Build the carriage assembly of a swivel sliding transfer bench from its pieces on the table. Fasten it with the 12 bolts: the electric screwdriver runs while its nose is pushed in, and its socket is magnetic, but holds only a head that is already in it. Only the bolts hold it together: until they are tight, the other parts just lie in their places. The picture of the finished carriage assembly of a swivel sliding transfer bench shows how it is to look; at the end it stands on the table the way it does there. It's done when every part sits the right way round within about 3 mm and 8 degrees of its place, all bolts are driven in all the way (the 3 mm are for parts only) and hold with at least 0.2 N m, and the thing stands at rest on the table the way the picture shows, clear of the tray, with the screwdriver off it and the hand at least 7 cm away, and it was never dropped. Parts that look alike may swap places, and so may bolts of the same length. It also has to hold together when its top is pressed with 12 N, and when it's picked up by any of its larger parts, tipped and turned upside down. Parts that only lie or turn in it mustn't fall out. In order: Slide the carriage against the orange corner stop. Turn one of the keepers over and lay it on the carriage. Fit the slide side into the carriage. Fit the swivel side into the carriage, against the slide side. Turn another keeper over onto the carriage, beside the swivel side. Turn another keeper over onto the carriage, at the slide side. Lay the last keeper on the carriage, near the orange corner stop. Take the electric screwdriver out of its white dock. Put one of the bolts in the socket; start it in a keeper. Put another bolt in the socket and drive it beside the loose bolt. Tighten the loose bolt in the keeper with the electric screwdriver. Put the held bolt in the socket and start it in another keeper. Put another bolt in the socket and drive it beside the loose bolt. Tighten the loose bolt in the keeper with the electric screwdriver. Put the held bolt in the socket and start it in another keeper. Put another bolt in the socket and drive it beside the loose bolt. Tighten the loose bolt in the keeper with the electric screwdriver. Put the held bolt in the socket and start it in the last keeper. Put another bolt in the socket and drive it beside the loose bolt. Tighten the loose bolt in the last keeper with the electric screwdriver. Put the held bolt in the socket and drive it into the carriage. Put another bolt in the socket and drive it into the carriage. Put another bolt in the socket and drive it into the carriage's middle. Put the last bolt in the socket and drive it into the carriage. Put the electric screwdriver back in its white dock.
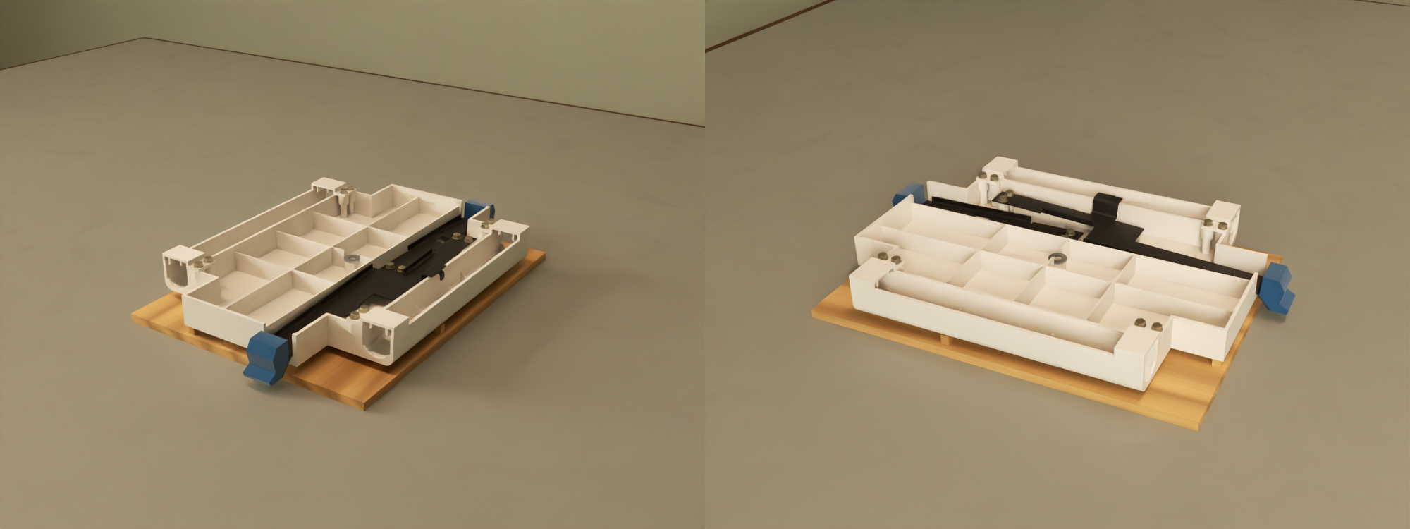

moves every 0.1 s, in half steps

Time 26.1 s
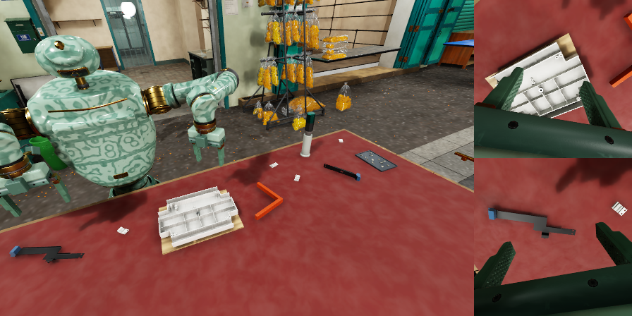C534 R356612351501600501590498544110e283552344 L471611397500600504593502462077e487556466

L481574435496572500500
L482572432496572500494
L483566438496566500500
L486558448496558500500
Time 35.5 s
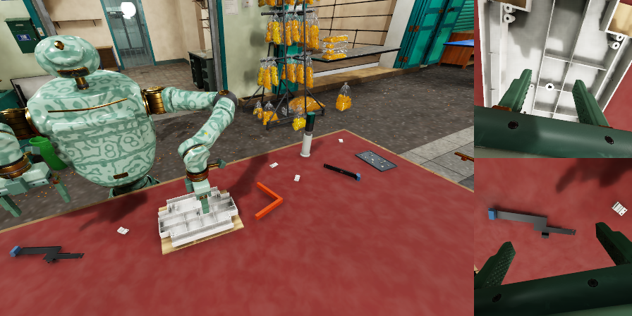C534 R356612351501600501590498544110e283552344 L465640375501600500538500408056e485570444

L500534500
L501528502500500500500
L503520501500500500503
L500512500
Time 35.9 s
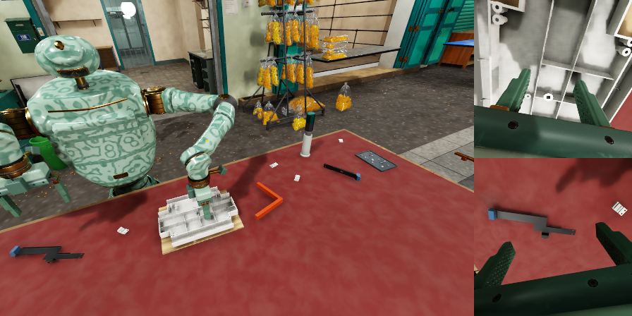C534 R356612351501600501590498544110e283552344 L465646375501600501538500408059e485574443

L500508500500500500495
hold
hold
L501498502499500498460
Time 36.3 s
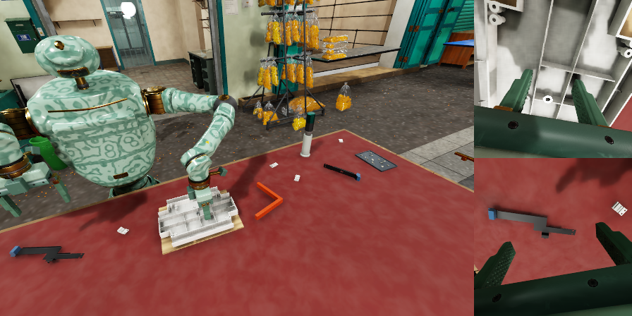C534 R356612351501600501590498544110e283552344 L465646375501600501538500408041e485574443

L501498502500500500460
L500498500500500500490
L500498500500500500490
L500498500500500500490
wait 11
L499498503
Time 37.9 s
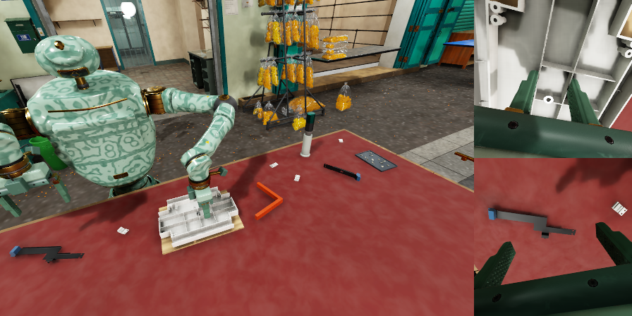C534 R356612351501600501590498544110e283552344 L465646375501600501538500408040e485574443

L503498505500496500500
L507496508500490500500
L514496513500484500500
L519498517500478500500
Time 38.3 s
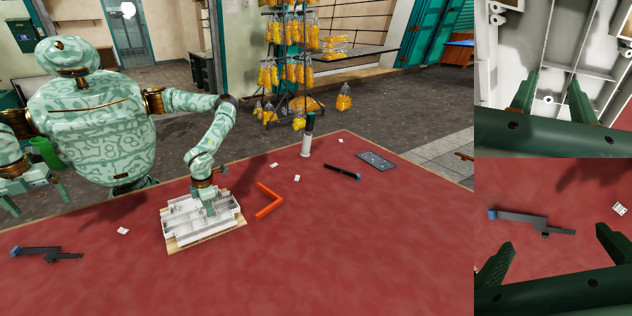C534 R356612351501600501590498544110e283552344 L468646377501600501546500411040e485574445

L524498521500474500500
L528498525500472500500
L532498528500478500500
L532498528500484500500
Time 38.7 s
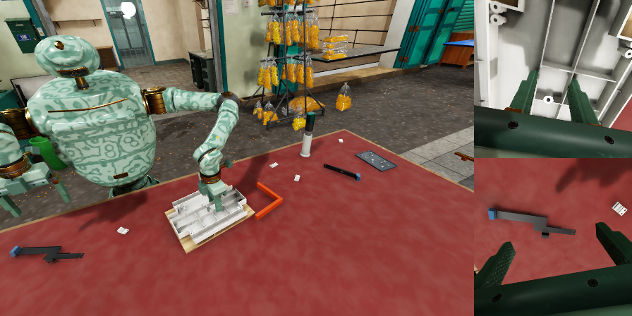C534 R356612351501600501590498544110e282552344 L474646383501600501561500421040e487574451

L532498528500490500500
L532500528
L532500528500498500500
L532500528
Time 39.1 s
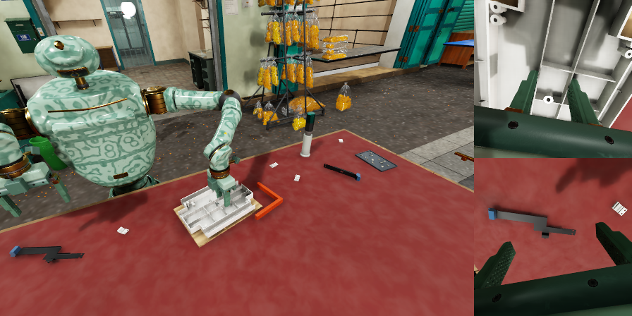C534 R356612351501600501590498544110e282552344 L481646388501600501564500423040e488574458

L534500527502498499500
L534500527
L533500525502496499500
L526500522
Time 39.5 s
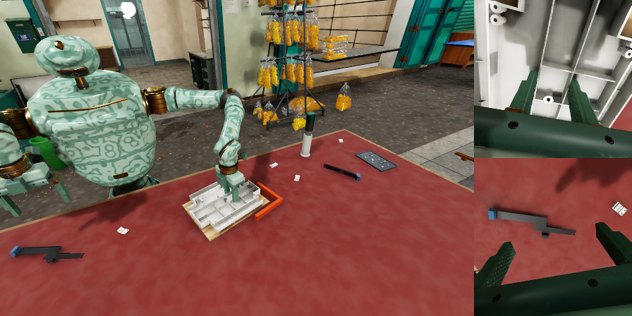C534 R356612351501600501590498544110e282552344 L488646394501600501565500424040e489574464

L516500516
L509500511
L507500508
hold
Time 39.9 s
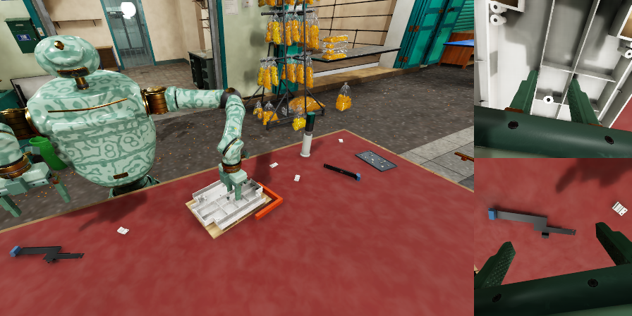C534 R356612351501600501590498544110e283552344 L490646395501600501565500424040e489574466

hold
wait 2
L499498503500500500514
hold
hold
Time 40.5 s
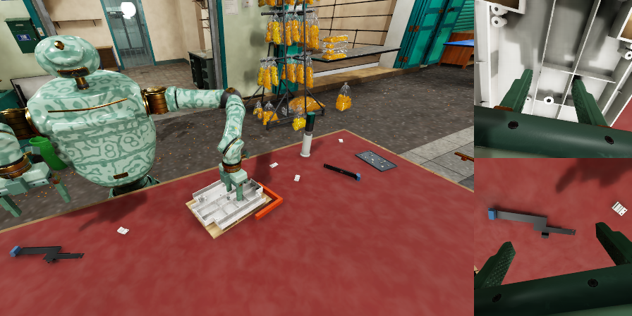C534 R356612351501600501590498544110e283552344 L491646396501600501565500424054e489574467

L499496498
L500492500
L500482500
L498470501
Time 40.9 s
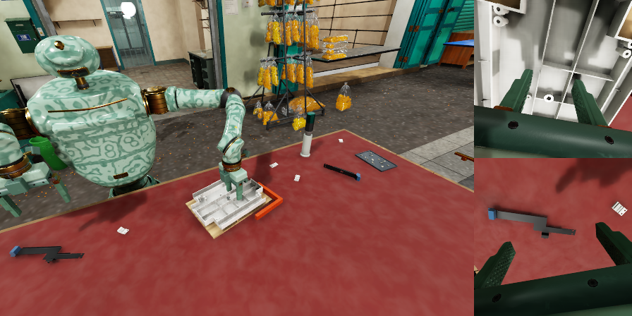C534 R356612351501600501590498544110e283552344 L491645396501600501565500424054e489574467

L497456499e499480503
L498450501
L498454501
L500468500
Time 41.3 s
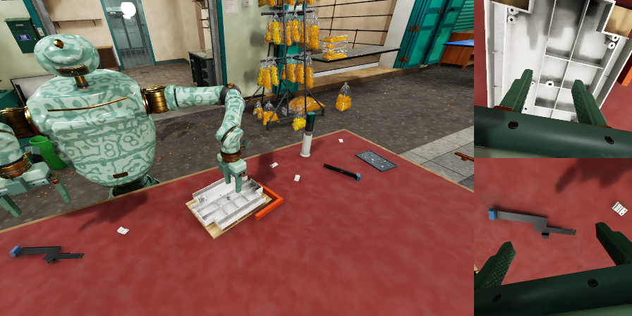C534 R356612351501600501590498544110e283551344 L490635396501600501565500424054e489570468

L500482500
hold
hold
hold
hold
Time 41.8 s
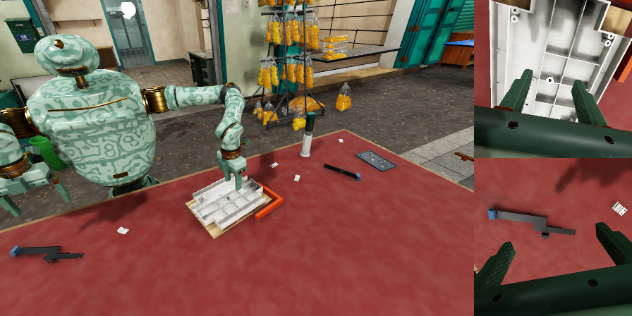C534 R356612351501600501590498544110e283551344 L490633396501600501565500424054e489570468

hold
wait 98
R504502502500502500497
R512508505500508500500
R525516507500516500493 L500498500
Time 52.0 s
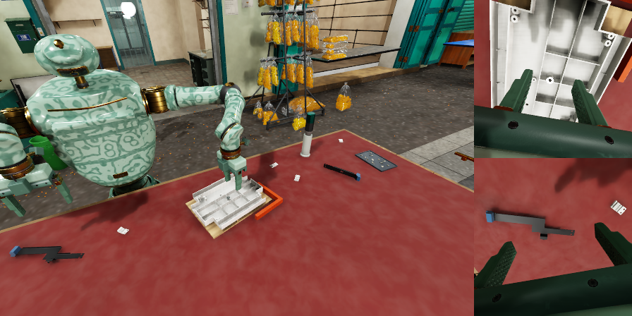C534 R358613352501600502592498540100e284551344 L490633396501600501565500424054e489570468

R538524510500524500500
R556534516500534500489
R567540519499540498500
R571544519499542498490
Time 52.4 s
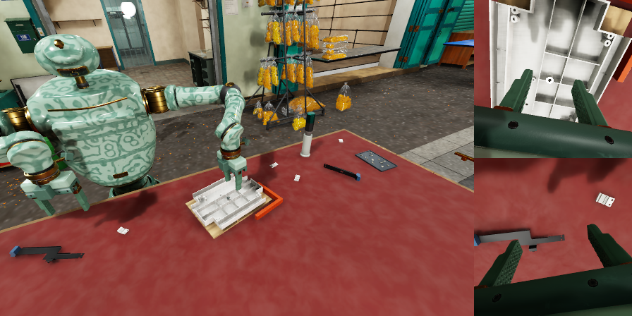C534 R371621355501600501599499514079e297552342 L490633395501600501565500424054e489569468

R572548514500544500500e581520497
R574548513500544500489
R576548516499544498500
R569546516498540497493
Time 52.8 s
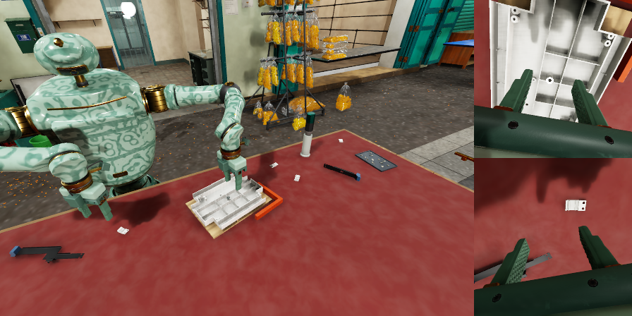C534 R387632357500600501598500481061e316556343 L490633396501600501565500424054e489569468

R560540512498536497500
R544530509501528497497
R531520505501520497500
R517512502499510498500
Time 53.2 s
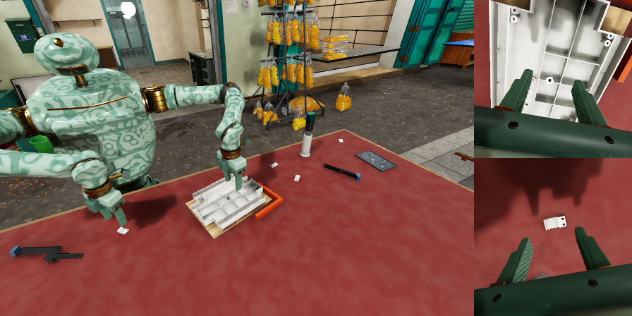C534 R395638359502600501593499463058e327559345 L490633395501600501565500424054e489569468

R505504501
hold
hold
hold
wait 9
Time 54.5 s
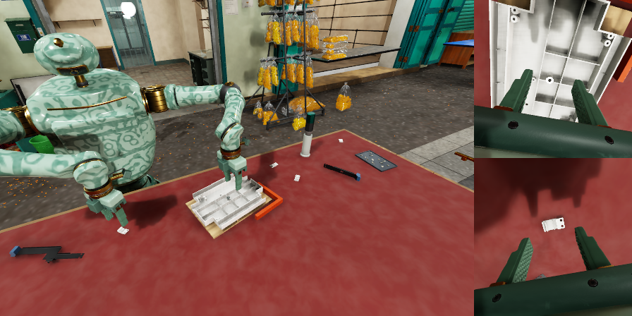C534 R395639359502600500593498462058e328560345 L490633395501600501565500424054e489569468

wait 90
R499502503500502500503
R499510503
R498520501500500500490
R500530500
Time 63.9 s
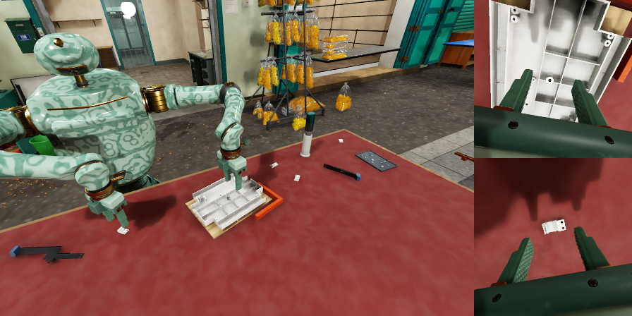C534 R395641359502600500592499462051e328561345 L490633395501600501565500424054e489569468

R501536502500500500497
R499536503
R500530500
R500524500
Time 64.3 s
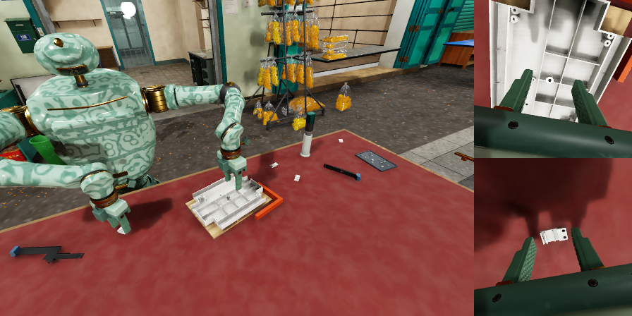C534 R396649359501600501592499462048e330566345 L490633395501600501565500424054e489569468

R500516500
R499508503
R498502501
hold
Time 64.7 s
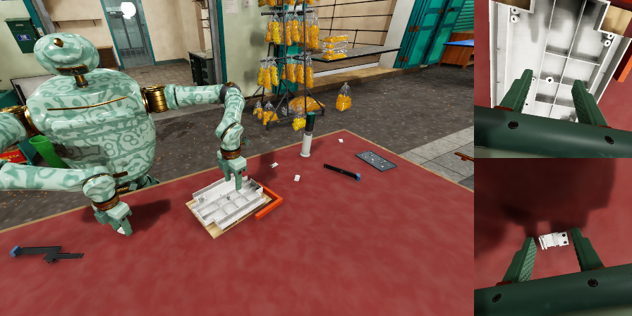C534 R396651359501600501592499462048e330568345 L490633395501600501565500424054e489569468

R500500500
R500500500500500500460
R500498500500498500460
R498498501500500500460
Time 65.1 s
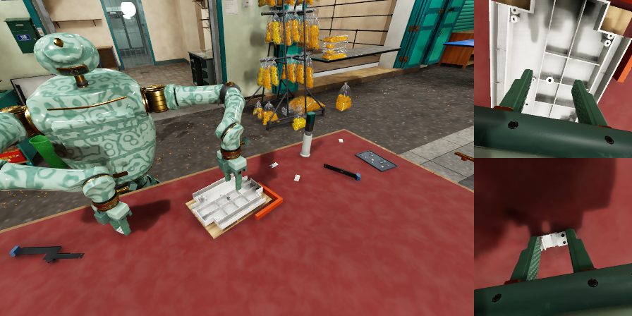C534 R396651359501600501593499462035e330568345 L490633395501600501565500424054e489569468

R499500503500500500490
R500500500500500500490
R500498500500500500490
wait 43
R498496501 L497498499
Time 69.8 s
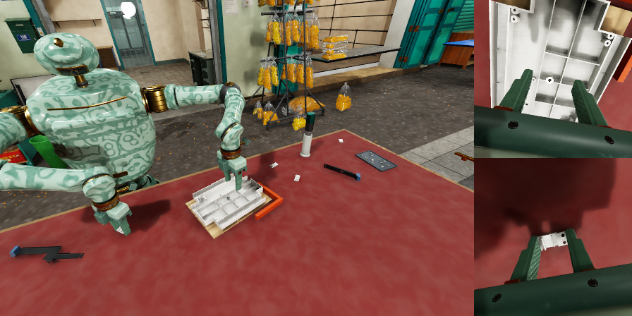C534 R396651359501600501593499462035e330568345 L490633395501600501565500424054e489569468

R498488501 L492494498497500502500
R500478500501498497500 L482486492492502507497
R503466501504496495500 L472478484488506511507
R507456500508490493500 L464472477484508516497
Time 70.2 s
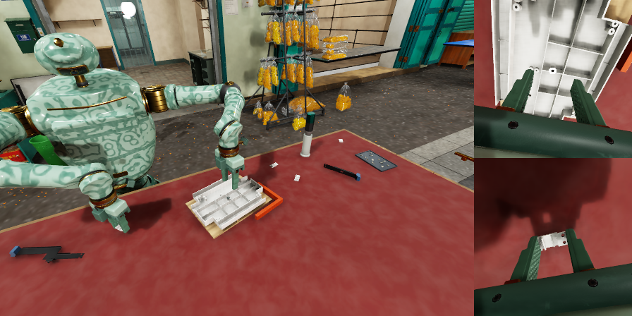C534 R396647359503600502593498464035e328566345 L487630393496600496563499422051e489569468

R512450497514480485500 L455466470480508518500
R516450500520472475500 L452460468477508520495
R519454501522464466500 L445454469475510521500
R522456501524458461500 L444452470475510521497
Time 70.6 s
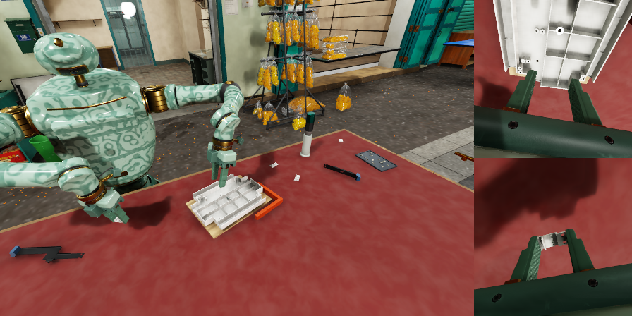C534 R400636359519597517597484483035e319568342 L476621386481596480558495419045e489568470

R524458498525458456500 L447452468477508520500
R525458495522460450500 L449454467476508518496
R525458495518462448500 L450458469474508519500
R527458494516464447500 L451458471473508520497
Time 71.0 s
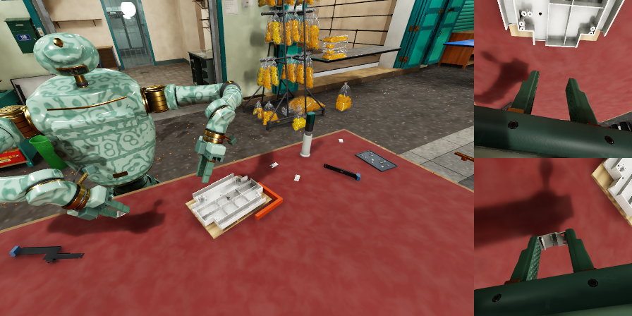C534 R406626359542581542587451507035e310580341 L464611379466587465554487417038e489569471

R530460492514466444500 L448456470473508520500
R532464491511470443500 L446454471473508518497
R531466489510474441500 L449454472473508518500
R530464488508476438500 L452458472473508518500
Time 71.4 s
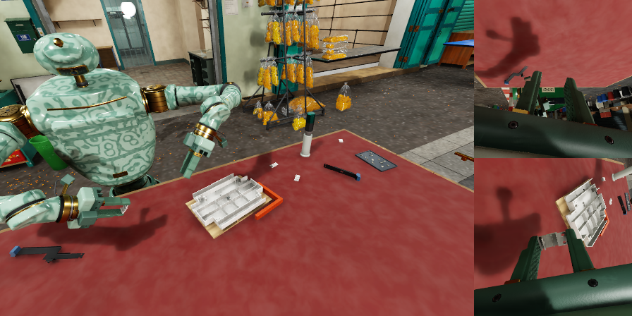C534 R413617357559554560555419519035e309594343 L453601372452573451551478417032e489570471

R528462489506480434500 L453462470473506518500
R527460487504484435500e531562526 L453468470472506516497e501504495
R530456488504488435500e549568537 L453478467471506517500
R530458488502492435500e563566549 L455490466471504517500
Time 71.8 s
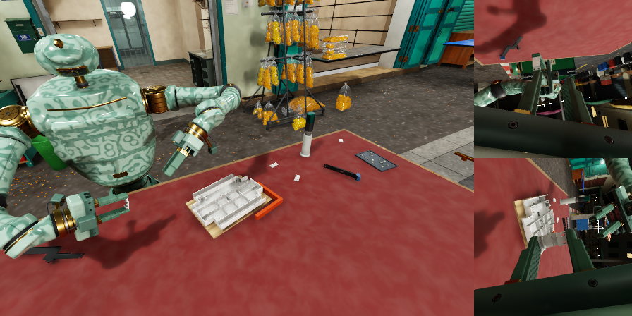C534 R419607353569519570506402520035e316608350 L442594364442554440551467421029e489572469

R530458488502496435500e574554557 L458500467471504517500
R527460487503498436500e580538555 L461504469472504516500
R524468486503502445500e573518546 L470504471476502514500
R520474491502504455500 L474504476481502511500
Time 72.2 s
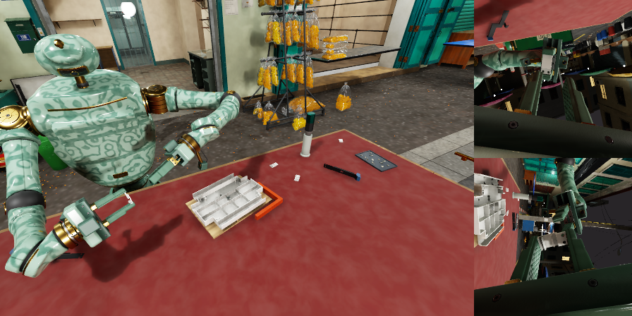C534 R424598349569485571461410519035e332616361 L434595357435534432553457427029e489578465

R514480496501504469500e541496523 L481502483486500508500
R509486499502502483500 L490500490491500505500
R505494501502500492500 L496498498
hold
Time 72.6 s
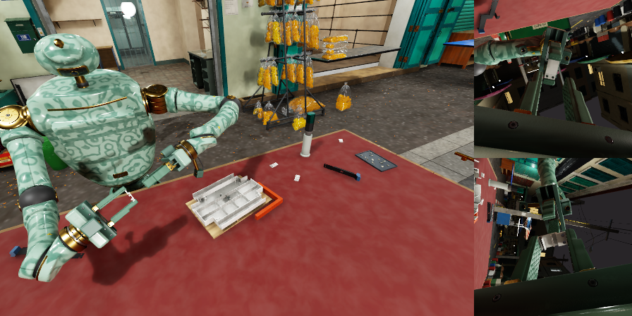C534 R426595349567473569447417519035e338615364 L432595354433527431555454430029e488582463

hold
R498498501
hold
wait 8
L495500499
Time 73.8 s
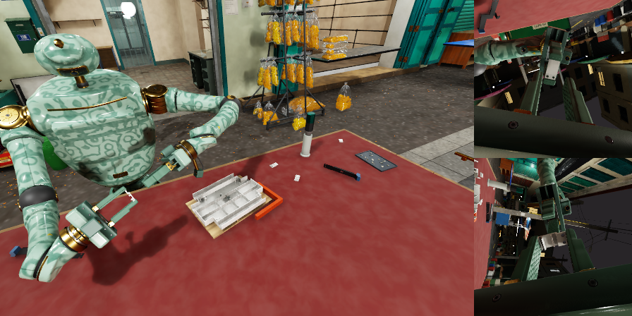C534 R426595348567473569447417519035e338615364 L432595354433527431555454430029e488582463

L492502493498502501500
L486504487497502502500
L479506484496502505500
L477506481496502505500
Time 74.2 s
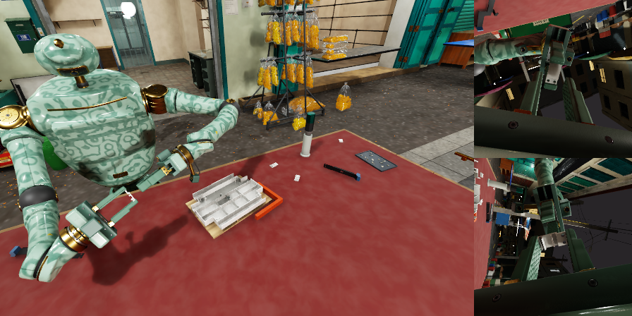C534 R426595348567473569447417519035e338615364 L428596351431524431554454430029e487584460

L477506476497502502500
L479506480497502502500
L486506487e494518485
L490502494
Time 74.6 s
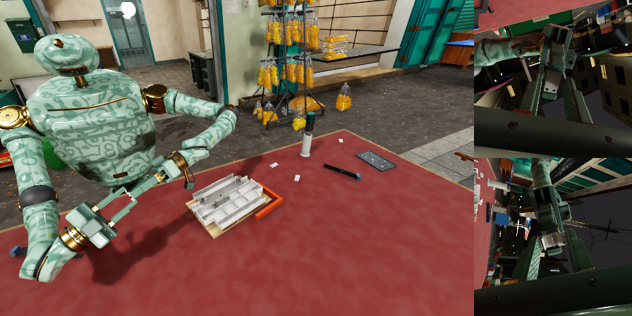C534 R426595348567473569447417519035e338615364 L424598347430522432554454430029e486588454

L494502497
L497500499
hold
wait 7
L498498501500500500472
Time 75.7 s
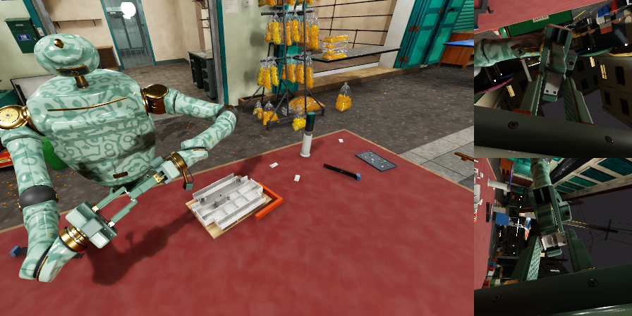C534 R426595348567473569447417519035e338615364 L424598347430522432554453430029e486588454

hold
hold
L498500501
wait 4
R501498502500500500515
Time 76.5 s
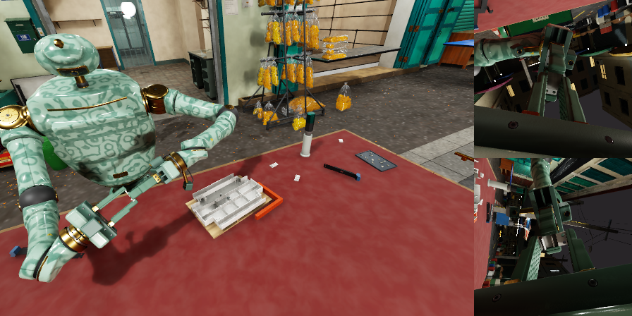C534 R426595348567473569447417519035e338615364 L424598347430521431554454430017e486588454

hold
hold
R498498501
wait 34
R496500498
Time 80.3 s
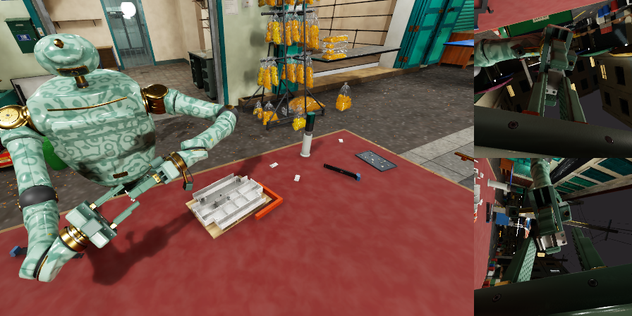C534 R426595349567473569447417519050e338615364 L424598347430522432554454430017e485588454

R491502492
R481506483 L501500502
R470508476e494500497 L503500501501500497500
R459510473493502500500 L513506502502502487500
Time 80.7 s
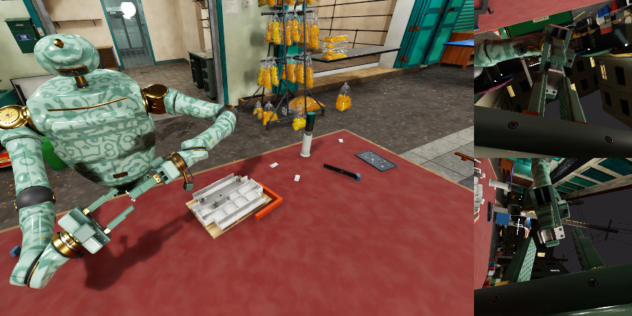C534 R422596345567473569447417519050e337615363 L424598347431522432554453430017e486588454

R452514472484504496497e483504494 L526516506502504476500
R445512476472504491507 L543528510503508461500
R440510488456506488500 L555538515506514446500
R435510496444506484500 L565544516508518438500
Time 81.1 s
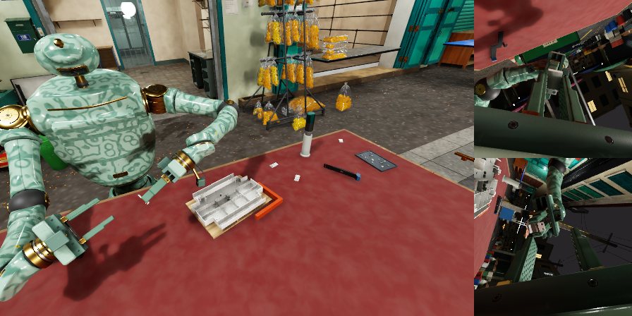C534 R410599340569484571444427538047e330617361 L433604349435543437534442426017e487582454

R432510502436502481497e460522498 L569544516510522437500
R432510507432498482507 L572542516511528436500
R432508507431494480500 L574542517514532436500
R431508508432490479500 L575540519516534440500e493470467
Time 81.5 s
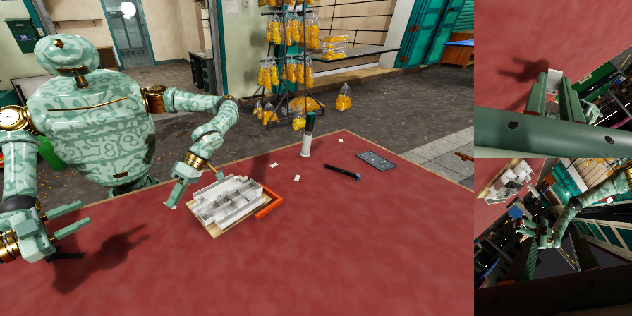C534 R395602341569511572436463567044e321621360 L449614352453575453490443419017e486577450

R431510508431486480500 L575542522519538441500
R431510508432482482500e431492477 L575542522523540443500
R429508509433476481500e415482473 L576542521525542447500
R430506506434472482500e417472472 L574540520526540453500
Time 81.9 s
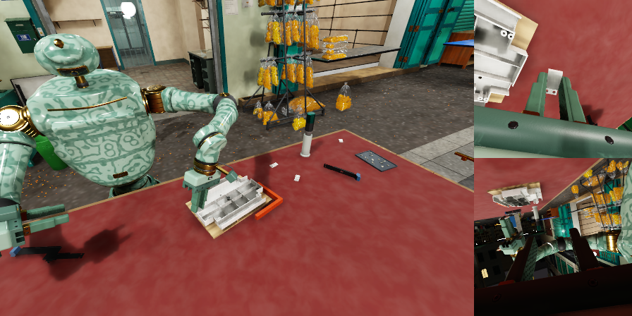C534 R379605343564538567425510565044e306620357 L466624357478595478446469422017e484572442

R433504504438470485500e421464474 L569538520525538460500
R433504504439466487500e423460478 L555538515524532470500
R429504504439462487500e423456482 L537538509518522478500
R429506504443458489500e424456488 L520534507509512488500
